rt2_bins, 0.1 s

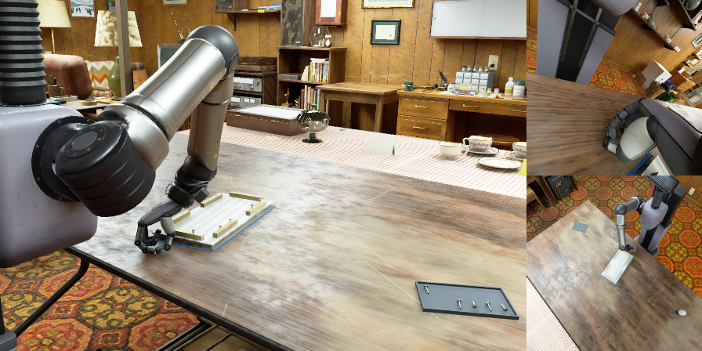R 307 45 -3, -17 -18 -97, -74 67 0, 0, tips 14 34 90, 16 46 92, 6 37 63, -8 34 56. Base. Camera -301 -709 438, 76 59 -27, 62 -79 1

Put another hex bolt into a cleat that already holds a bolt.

0 128 128 128 128 128 128 255 128 128 128 128 128 128 128 128 128 128 128 128 128 128 128
